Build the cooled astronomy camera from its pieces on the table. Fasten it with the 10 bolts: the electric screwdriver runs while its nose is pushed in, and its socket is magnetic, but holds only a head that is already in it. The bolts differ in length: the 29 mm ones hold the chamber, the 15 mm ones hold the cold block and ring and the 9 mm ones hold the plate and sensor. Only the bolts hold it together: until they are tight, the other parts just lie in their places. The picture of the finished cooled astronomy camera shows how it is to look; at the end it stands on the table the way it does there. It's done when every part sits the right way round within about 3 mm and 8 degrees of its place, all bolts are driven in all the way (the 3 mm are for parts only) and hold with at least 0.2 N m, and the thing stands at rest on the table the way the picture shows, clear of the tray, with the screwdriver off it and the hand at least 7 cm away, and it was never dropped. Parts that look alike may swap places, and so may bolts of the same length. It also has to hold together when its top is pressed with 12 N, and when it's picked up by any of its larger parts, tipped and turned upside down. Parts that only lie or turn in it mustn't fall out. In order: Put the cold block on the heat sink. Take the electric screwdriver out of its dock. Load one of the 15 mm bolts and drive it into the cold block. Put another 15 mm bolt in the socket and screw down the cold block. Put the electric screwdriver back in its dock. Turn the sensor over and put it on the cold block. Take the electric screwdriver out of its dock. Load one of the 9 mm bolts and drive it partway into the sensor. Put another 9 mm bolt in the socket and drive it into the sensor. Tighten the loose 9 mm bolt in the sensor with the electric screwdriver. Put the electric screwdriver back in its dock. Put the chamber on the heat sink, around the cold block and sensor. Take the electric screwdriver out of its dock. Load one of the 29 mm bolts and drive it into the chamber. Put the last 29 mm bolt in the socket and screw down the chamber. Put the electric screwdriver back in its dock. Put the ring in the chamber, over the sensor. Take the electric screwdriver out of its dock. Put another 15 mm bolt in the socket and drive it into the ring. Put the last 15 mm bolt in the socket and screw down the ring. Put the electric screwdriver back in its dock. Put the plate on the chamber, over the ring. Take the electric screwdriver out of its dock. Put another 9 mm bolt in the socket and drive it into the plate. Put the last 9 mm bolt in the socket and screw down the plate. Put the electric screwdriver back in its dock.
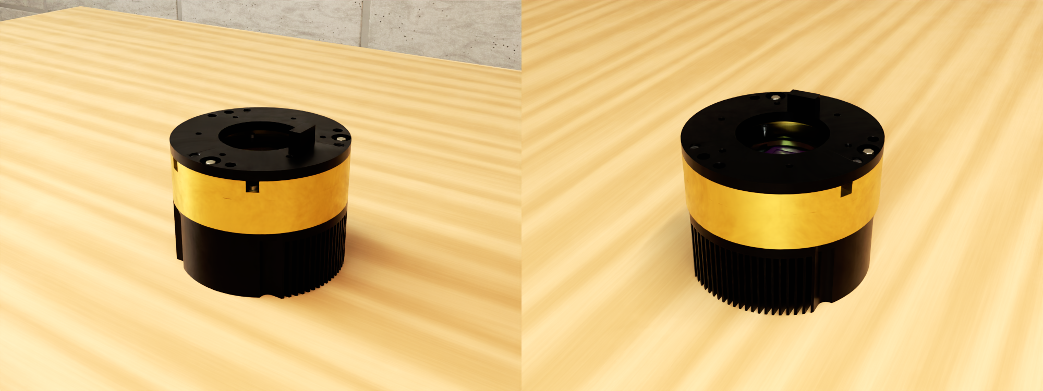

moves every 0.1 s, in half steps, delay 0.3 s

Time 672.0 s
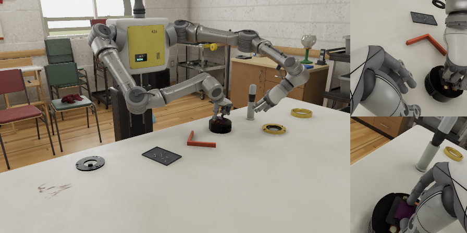C520 R554633596491597521578494562014t516529622i518572624m507549568r489547561e454595557 L597613583454568557556472578028t515471634i526427635m506427635r489457571e593541640

Rt500498500i500502500m500500501r500500501
Rt499495500i498505500m500499506r500498505
Rt499493500i498507500m500498508r500499506
Ri498506499m500498508r500499506
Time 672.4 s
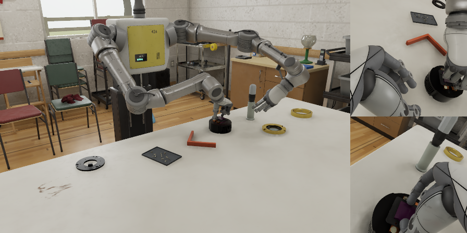C520 R554633597491597521578494562016t516528622i519573624m507549568r489547561e454595557 L597613583454568557556472578028t515471634i526427635m506427635r489457571e593541640

Rm500500506r500499505
Rm500501504r500498504
Rr500499503
Rm500500502
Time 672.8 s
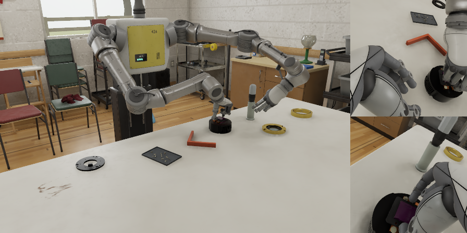C520 R554633596491597521578494562025t515522622i517580623m507546577r489545568e454595557 L597613583454568557556472578028t515471634i526427635m506427635r489457571e593541640

Rr500500501
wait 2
R498496500
R498488500
R498478500
R498470500
